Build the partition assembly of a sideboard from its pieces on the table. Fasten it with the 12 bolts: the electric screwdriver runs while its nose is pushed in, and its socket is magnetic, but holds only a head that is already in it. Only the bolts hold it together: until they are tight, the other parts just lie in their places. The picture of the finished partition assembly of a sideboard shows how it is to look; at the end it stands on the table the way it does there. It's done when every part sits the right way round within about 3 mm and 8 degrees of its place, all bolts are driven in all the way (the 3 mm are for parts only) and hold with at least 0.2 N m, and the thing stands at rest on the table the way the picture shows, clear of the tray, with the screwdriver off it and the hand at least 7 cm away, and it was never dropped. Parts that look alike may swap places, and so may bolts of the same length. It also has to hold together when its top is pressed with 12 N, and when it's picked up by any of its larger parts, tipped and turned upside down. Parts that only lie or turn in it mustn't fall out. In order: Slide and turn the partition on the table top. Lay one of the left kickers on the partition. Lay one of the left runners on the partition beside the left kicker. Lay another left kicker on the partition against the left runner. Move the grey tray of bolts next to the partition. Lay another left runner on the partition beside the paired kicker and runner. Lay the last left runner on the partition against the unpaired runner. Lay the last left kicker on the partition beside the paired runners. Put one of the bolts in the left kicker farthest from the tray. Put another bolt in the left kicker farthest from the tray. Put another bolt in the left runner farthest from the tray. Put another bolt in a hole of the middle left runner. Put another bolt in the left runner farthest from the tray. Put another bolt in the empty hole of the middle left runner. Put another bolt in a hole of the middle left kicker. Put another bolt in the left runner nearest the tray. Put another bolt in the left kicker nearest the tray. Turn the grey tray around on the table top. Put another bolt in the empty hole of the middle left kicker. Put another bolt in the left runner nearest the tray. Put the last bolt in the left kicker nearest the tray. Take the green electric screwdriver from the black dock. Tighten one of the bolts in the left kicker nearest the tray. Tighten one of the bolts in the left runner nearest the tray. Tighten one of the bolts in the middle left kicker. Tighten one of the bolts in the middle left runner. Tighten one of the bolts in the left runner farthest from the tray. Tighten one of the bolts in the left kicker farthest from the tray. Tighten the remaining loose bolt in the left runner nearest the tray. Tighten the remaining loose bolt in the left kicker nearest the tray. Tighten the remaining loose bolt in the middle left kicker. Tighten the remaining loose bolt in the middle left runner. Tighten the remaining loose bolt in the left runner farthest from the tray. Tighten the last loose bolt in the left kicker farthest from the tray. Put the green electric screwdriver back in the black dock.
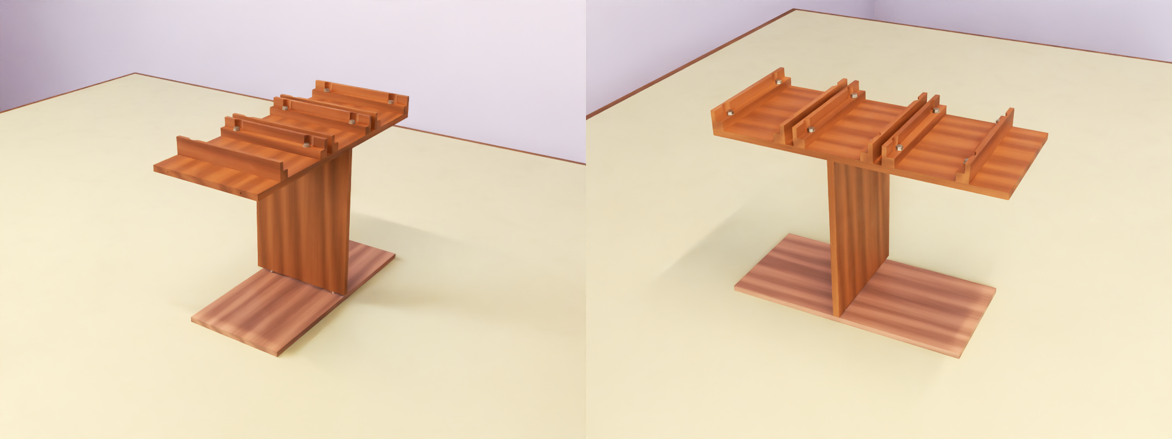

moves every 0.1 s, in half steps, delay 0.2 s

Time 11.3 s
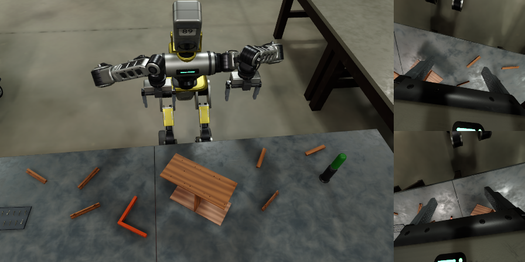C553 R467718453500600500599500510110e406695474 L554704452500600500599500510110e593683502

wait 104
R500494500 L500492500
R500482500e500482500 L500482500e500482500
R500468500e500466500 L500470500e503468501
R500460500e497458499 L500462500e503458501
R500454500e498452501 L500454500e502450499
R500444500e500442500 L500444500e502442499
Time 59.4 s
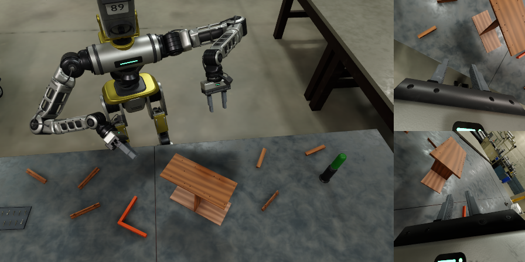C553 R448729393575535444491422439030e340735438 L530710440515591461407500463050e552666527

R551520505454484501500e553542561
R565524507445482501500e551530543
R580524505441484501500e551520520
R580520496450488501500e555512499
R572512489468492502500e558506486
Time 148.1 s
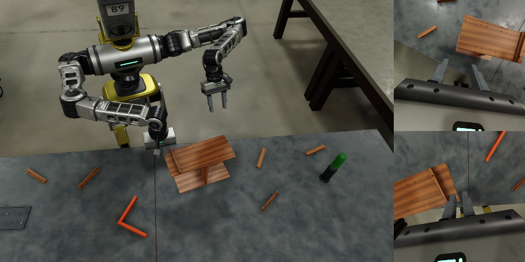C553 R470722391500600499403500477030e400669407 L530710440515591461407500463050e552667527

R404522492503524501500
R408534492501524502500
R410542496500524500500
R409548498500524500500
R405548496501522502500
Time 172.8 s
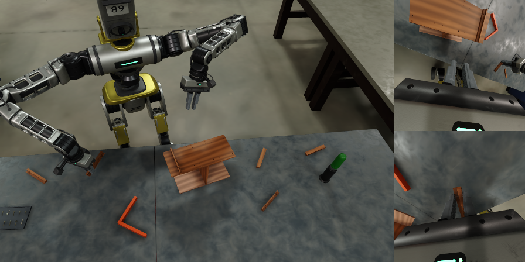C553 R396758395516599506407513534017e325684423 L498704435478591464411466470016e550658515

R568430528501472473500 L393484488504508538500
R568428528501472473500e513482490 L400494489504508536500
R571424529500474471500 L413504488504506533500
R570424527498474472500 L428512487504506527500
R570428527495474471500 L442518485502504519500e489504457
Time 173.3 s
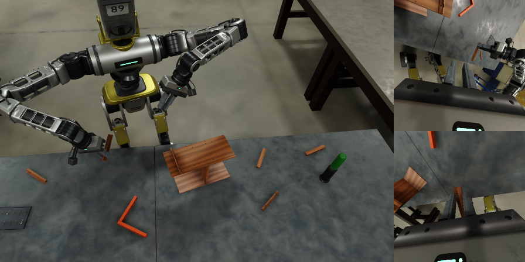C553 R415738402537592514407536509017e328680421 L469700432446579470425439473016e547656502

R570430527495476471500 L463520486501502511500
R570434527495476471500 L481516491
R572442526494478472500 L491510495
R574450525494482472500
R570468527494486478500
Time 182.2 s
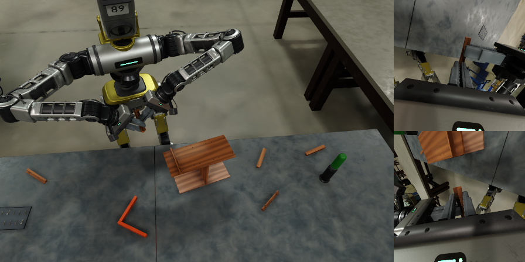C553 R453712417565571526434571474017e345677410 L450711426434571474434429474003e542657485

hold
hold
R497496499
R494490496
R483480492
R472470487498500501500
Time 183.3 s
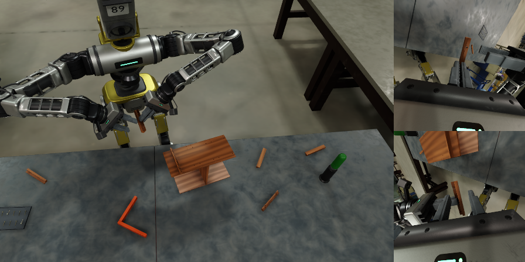C553 R442705413564573525433568471040e337675414 L450712426434571474434429474003e541658485

R407556481483486515500 L564514466509500476500
R407556486483486517500 L580516458511500471500
R406556489484486518500 L589514454513502467500
R408556488485486516500 L591514453514502465500
R410556482485484516500 L588514452514500463500e469478466
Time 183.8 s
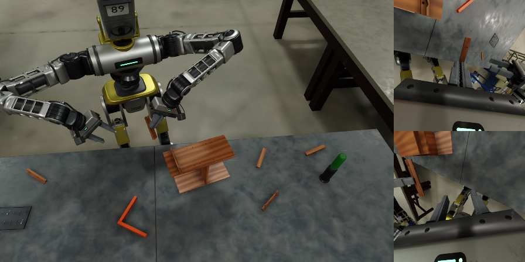C553 R417718409551584520430554454050e323680426 L464714419448583479423444470003e540657483

R409554481486484518500 L585514451514500463500
R407552481486486518500 L585516451514500463500
R408554483486486518500 L581522456513500465500
R406556484486484518500 L574526461512500468500
R406554482489484518500 L560534468510502473500
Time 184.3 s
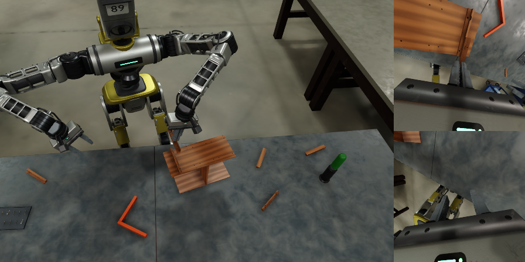C553 R392733405535593514431536437050e313683438 L488718406478597492409477465003e532653474

R405552480489484518500 L540538477506502480500
R405554480489484518500 L523534487503500488500
R406554482489484518500 L511528495
R408554483489484518500e490506527 L504518498
R411556484491484518500 Le497498499
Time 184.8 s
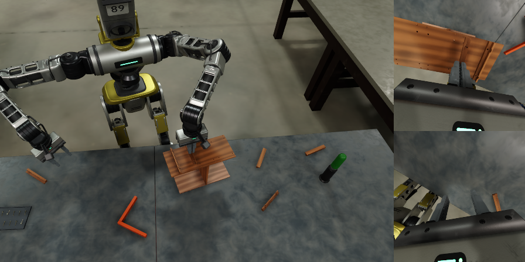C553 R366748400517598507437517424050e308684449 L502727398499600500406499465003e525657465

R417550483492486515500e494504516
R424542485493490514500 L498498501
R444532489495492509500
R466520494
R481512498499500503500
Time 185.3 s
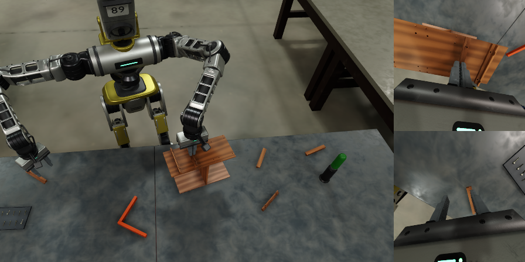C553 R342762396501600501447501415050e306685454 L502729398499600500406499465003e525658465

hold
R500500500500500500500
hold
hold
hold
hold
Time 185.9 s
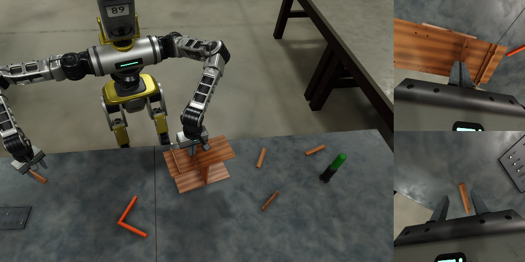C553 R337765395500600500448500415050e306684455 L502729398499600500406499465003e525658465

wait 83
R497506499500500500484 L500502500
R494520501 L503506501
R489538501500498500500 L503510501
R479556499 L501512502
R478562499500498500500 L501512502
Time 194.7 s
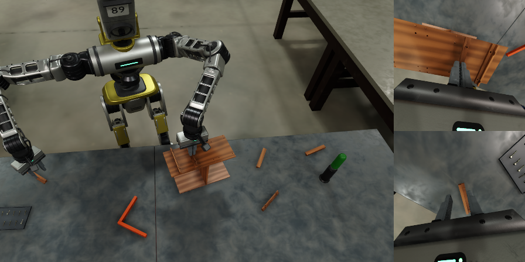C553 R337767395500600500448500415034e306685454 L502730398499600500406499465003e525658465

R487554500500498500500 L503510501
R494540501500498500500 L502508499
R498524501 L500506500
R498512501
R501504502
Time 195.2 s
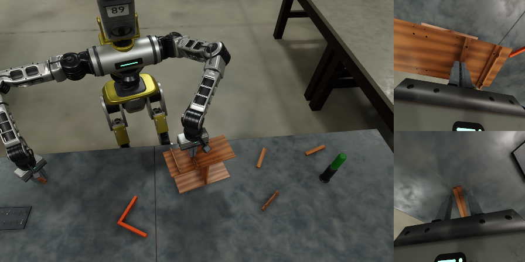C553 R333781395500600500450500413034e308686450 L503732398499600500406499465003e526659464

L500502500
hold
R500500500500500500466
hold
hold
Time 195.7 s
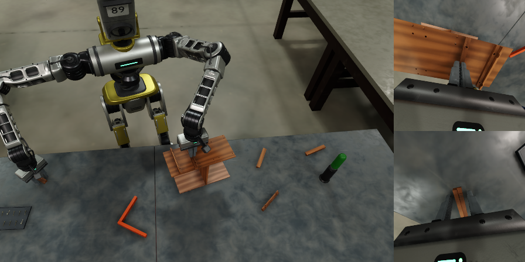C553 R332783395500600500450500413034e308686449 L503733398499600500406499465003e526659464

hold
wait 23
R500498500 L502502499500502500514
R502488499 L502502499500502500509
R504476500500498500500 L502498499
R512460503501492497500 L500490500
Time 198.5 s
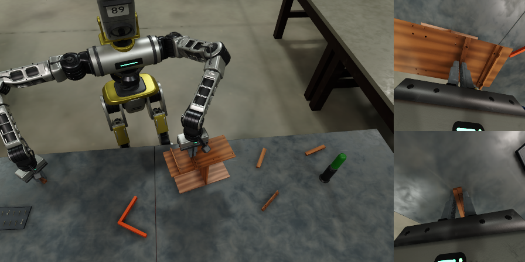C553 R332783395500600500450500413017e308686449 L503733398499600500406499466017e526659464

R524446509502484495500 L498480501
R543440517502472490500 L495466503500506500500
R562440524503460488500 L492456506499514503500
R573444530501450484500 L484454512496530506500
R579450532500446482500 L475458518493548510500
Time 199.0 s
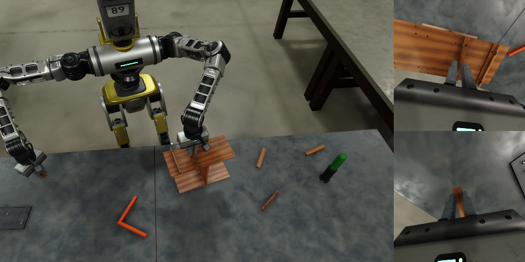C553 R338771397504600501461502408017e306684454 L502729399499600500405499467012e526658465

R582452530500444480500 L468464526488564512500
R585452526499444478500 L463472530484574514504
R585450526497444479500 L462476531484578514500
R584448529494444478500 L460476532482578513500e527506529
R583448532493446477500 L460476532479578512500
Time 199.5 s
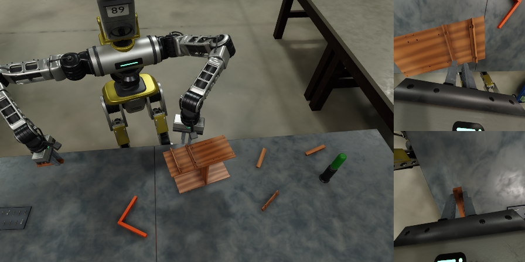C553 R360756405519598506512504401017e305683456 L495718404488599494402490516016e532655473

R583446532491446476500 L462474531475578512500
R584446529489446476500 L462476531472578511500
R585446526489448476500 L462476531468576508500
R585448526486448475500 L460476532468574506500
R586448528485448472500 L462478533466574507500e520516524
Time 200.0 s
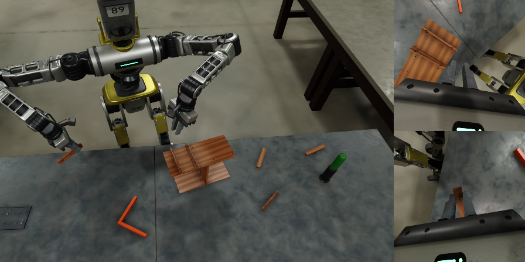C553 R383742413534593512560489421017e307684450 L484711413471595487441492580016e540659481

R589446529483450473500 L462478531463572506500
R588446532481452474500 L462478531458570504500
R584448529480452472500e529492453 L464476532455570503500
R581448526478454471500 L465476534455568503500
R583448527477454469500e539488451 L464476532453566502500
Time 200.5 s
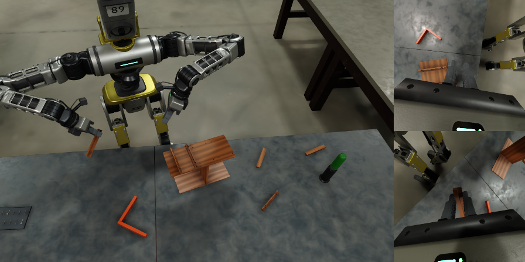C553 R407727421548586518584462461017e313685438 L474705422455587481505524597016e545664487

R587452530475456470500 L463482529452564500500e509528515
R587458530476460472500e552490445 L460492519449560500500
R583468532477464475500 L460504510453554498500e501534497
R577478528482472480500e558486453 L463514502460542499500
R565492525489482485500 L465528496473530499500e495530485
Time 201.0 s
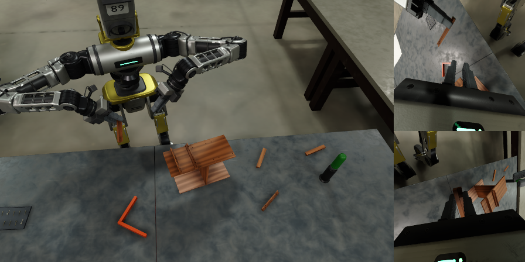C553 R430714429561575524576436508017e326683423 L464700429440576475555561557016e549670492

R547496516494492492500 L472522493485518500500
R527502510498498496500 L480516494494508501500
R511504504
R503502501 L497502499
L500500500
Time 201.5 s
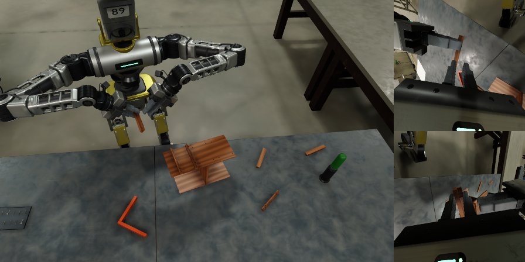C553 R445711435566571526566429526017e338681413 L455705429434571474566571526016e548676488

hold
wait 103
L497502499
L496506497
L491512495
L486516493
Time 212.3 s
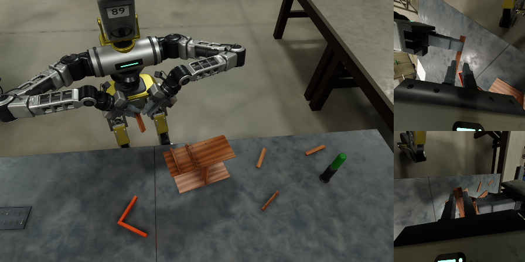C553 R446711435566571526566429526017e338681413 L455705429434571474566571526016e547676487

L482518491
L481518491
L484516494
L489510496
L494504496
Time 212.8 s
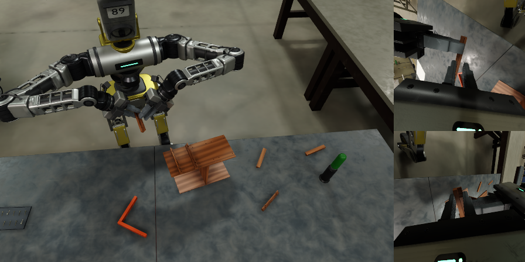C553 R446711435566571526566429526017e338681413 L451709427434571474566571526016e546677483

hold
hold
L501500502500500500484
hold
L500500500
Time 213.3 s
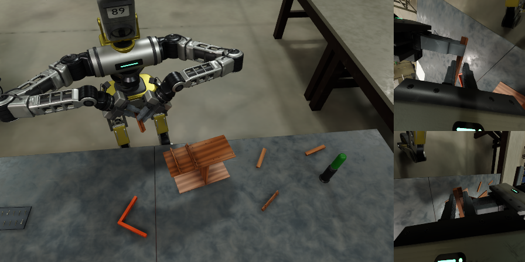C553 R446711435566571526566429526017e338681413 L449711426434571474566571526016e545677481

hold
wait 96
R500500500500500500523
hold
hold
hold
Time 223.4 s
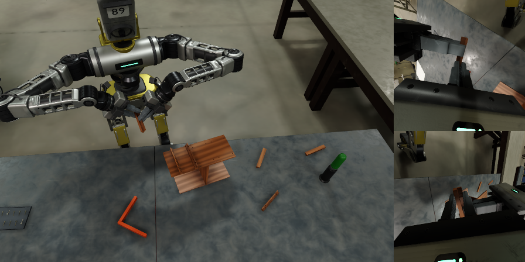C553 R446711435566571526566429526023e338681413 L449711426434571474566571526003e545677482

hold
R496496497
R489490494
R475480489501502502500
R462472485504506503500
R447476476511516510500 L502500499500498500500
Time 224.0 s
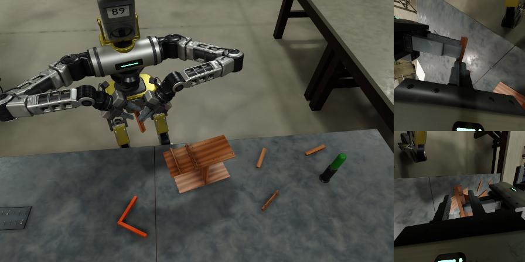C553 R444710434566571526566429526040e337681414 L449711426434571474566571526003e545677482

R436486468522526518500 L505502497504494500500
R434504462532540527500 L513502494514484502500
R434522458538554533540 L524504489527472505500
R431532455542560538540 L538506482537460509500
R431534455540564539540 L547510478547448511500
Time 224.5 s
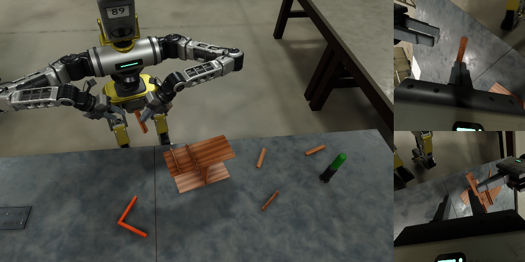C553 R428707426560576524579439494040e326680422 L451711425436572474562569537003e545677482

R431538457537566538530 L551510476552442511500e503484512
R430538458535568537500 L553508477553440510500
R431536457533570538500 L553506477553438510500
R433532456530570537500 L553506475551436509500
R432532454528572536500 L552506474549436510500
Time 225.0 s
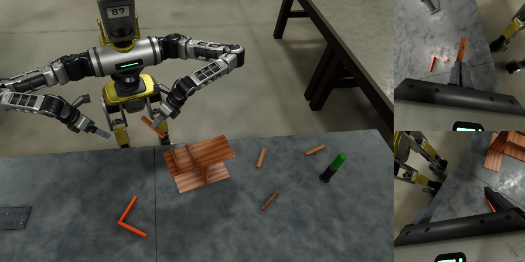C553 R409716414546587521568481429110e319682430 L465713419441577477522543587003e546674485

R431534455525574535500e489498514 L552508474549434510500
R431536457522574534500 L554510473548434508500
R434536458519576535500 L554510473547434507500
R431534457516578534500 L554512473545432507500
R430530458513578532500 L556510474545430506500
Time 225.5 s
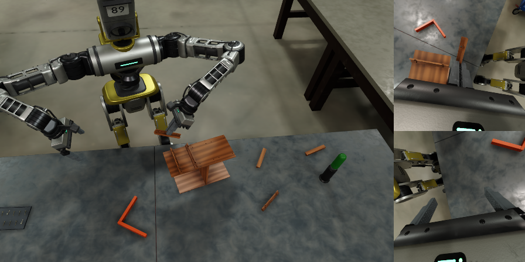C553 R390726402529594518506517402110e316682434 L479716412447582480462498592003e546670485

R430530458510578531500 L554510475543430507500e488482493
R431530457508578532500e499502503 L553512475543430507500
R431530455505580531500 L554512475542428505500
R430530453501580530500 L555512476539428504500
R428534454497580528500 L552518480537430503500
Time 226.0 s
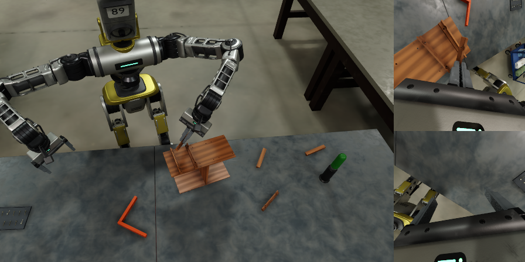C553 R371734390511598513432517428110e315684435 L494718405454587483416464541003e543666483

R429530456495580527500 L543520480533434504500
R430528458493580528500 L531530486526446503500
R430530460490580527500 L521538493521462501500
R430532458487580524500 L512534497511478499500
R429536456484580523500 L504526498504490500500
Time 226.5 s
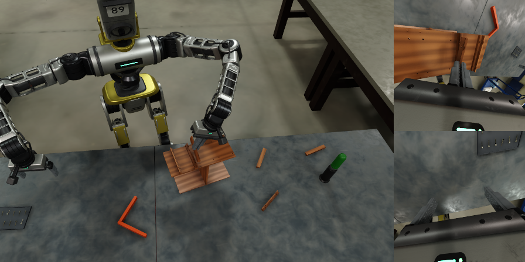C553 R351743378493599508400493497110e316685434 L506725400460591486412458476003e540665479

R431536457480580523500e509498487
R432536459478580524500 L500504500
R434534458475578523500
R436534457472578520500
R437532454469576519500
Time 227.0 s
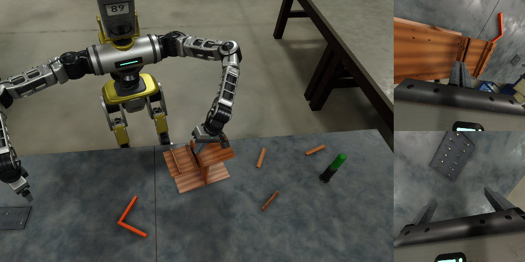C553 R332753367476597503430480568110e318685431 L507729400461591486415459468003e540666477

R435530455471570518500e523506474
R438526458474558515500
R445518462478542510500
R460516477487524506500
R475512485493510503500
